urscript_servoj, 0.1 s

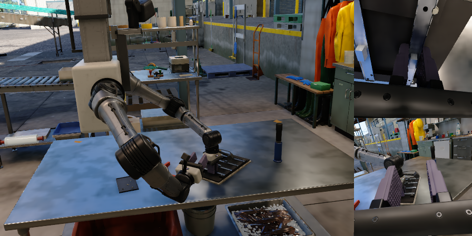R joints 60 72 -118 117 -118 -64 167, 376 -261 264, 61 72 34, 76 -65 1, 39. L joints 54 21 -87 81 57 -75 17, 495 72 36, 0 0 -100, -73 -69 0, 15. Torso joints 423. Base. Camera 193 -1441 819, 8 95 -31, 99 -10 -5
servoj([1.0455, 1.2587, -2.0617, 2.0421, -2.0554, -1.1095, 2.9190]) # right
rq_move(150) # right
servoj([0.9400, 0.3595, -1.5249, 1.4084, 1.0000, -1.3116, 0.2955]) # left
rq_move(213) # left
set_torso([0.423])
set_base([0.000, 0.000, 0.0000])

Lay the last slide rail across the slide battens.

servoj([1.0458, 1.2598, -2.0620, 2.0426, -2.0561, -1.1093, 2.9197]) # right
servoj([0.9350, 0.3568, -1.5264, 1.3989, 0.9964, -1.3025, 0.2904]) # left
rq_move(255) # left
set_base([0.000, 0.000, -0.0001])
